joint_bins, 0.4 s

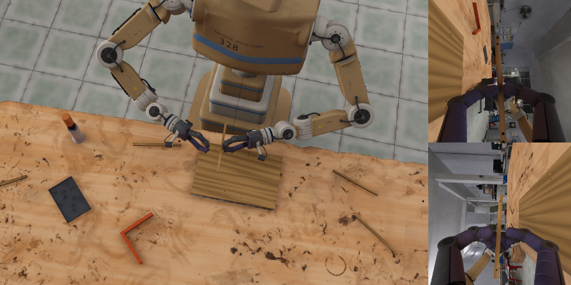R joints 69 43 -111 100 29 13 -114, 455 -42 134, 38 93 0, 0 0 -100, 20, tips 0 -19 130, 0 18 130. L joints 45 39 -81 109 14 -2 -131, 438 -1 134, 50 -87 0, 0 0 100, 3, tips 0 11 130, 0 -9 130. Torso joints 408. Base. Camera 1049 91 1742, -36 -7 -93, -25 97 2

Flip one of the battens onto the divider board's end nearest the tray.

128 128 128 128 128 128 128 40 128 128 128 128 128 128 128 128 128 128 128 128 128 0 128 128 128 128 128 128 128 126 138 170
